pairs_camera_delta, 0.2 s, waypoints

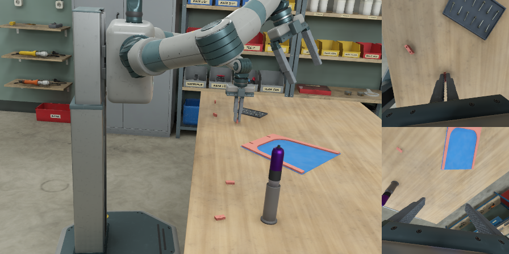R 363 -180 1328, 44 87 21, 72 -49 49, 128. L 223 -39 2015, -6 94 32, 100 4 8, 7. Base. Camera 632, 6 -94 -33

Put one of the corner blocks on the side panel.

R: position x=+0 y=+0 z=+0 | L: position x=+5 y=-24 z=-15 rotation rx=-0.1 ry=+2.6 rz=+0.9 grip=-7 | base forward=+0 left=+0 turn_left=+0.0
